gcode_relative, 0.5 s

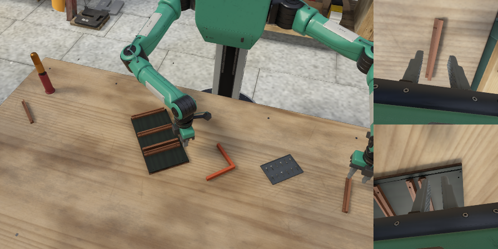R 678 -42 78, -1 0 -100, 80 60 0, 18. L 652 625 90, 0 0 -100, 10 99 0, 40. Base. Camera 1413 192 1122, -61 -19 -77, -30 96 0

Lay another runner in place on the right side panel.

T2 G91 G1 X-0.2 Y0.1 Z-24.7 A0.0 B0.0 C0.0 S32.5
